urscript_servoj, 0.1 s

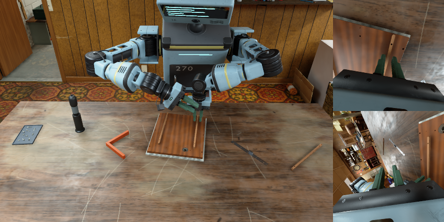R joints 122 46 -93 109 -56 33 57, 513 -28 983, 10 87 -49, -16 -47 -87, 23. L joints 130 11 -113 119 -92 67 -82, 352 13 808, 1 1 -100, 15 99 1, 18. Torso joints 362. Base. Camera 1426 -128 1587, -83 -1 -56, -2 100 0
servoj([2.1293, 0.7968, -1.6312, 1.9019, -0.9850, 0.5749, 0.9916]) # right
rq_move(203) # right
servoj([2.2660, 0.1993, -1.9701, 2.0819, -1.6131, 1.1779, -1.4318]) # left
rq_move(212) # left
set_torso([0.362])
set_base([0.000, 0.000, 0.0000])

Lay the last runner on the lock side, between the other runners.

servoj([2.1299, 0.7959, -1.6321, 1.9017, -0.9859, 0.5744, 0.9930]) # right
servoj([2.3048, 0.2621, -1.9440, 2.1096, -1.5670, 1.2020, -1.3934]) # left
set_base([0.000, 0.000, 0.0001])
